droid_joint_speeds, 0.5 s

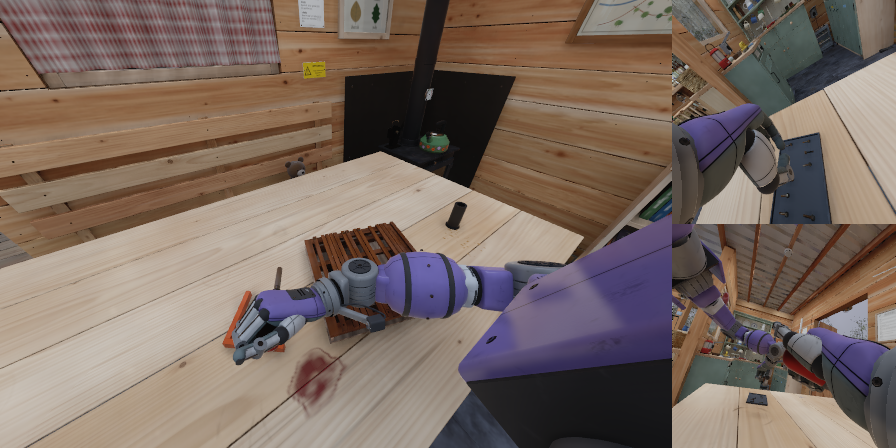R joints 46 56 -45 119 -27 37 98, 347 -17 165, -13 86 -49, 33 50 80, 0, tips 67 95 79, 21 43 82, 4 38 76, -12 36 69. L joints 90 69 -79 108 50 -110 142, 417 437 65, -1 7 -100, 24 -97 -7, 1, tips 17 -35 107, 18 -59 108, 6 -43 74, -10 -40 66. Torso joints 385. Base. Head -36 39. Camera 170 -51 516, 63 -46 -63, -59 -81 0

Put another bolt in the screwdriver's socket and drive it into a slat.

[0.66, -0.38, -0.85, 0.12, -0.89, -0.18, 0.46, 1.00, 0.000, 0.000, 0.000, 0.000, 0.000, 0.000, 0.000, 0.000, 0.000, 0.000, 0.000, 0.000, -0.07, -0.03, -0.02, -0.05, -0.04, 0.07, 0.03, 0.99, 0.000, 0.000, 0.000, 0.000, 0.000, 0.000, 0.000, 0.000, 0.000, 0.000, 0.000, 0.000, 0.000, 0.000, 0.000, 0.000, 0.00, 0.00]
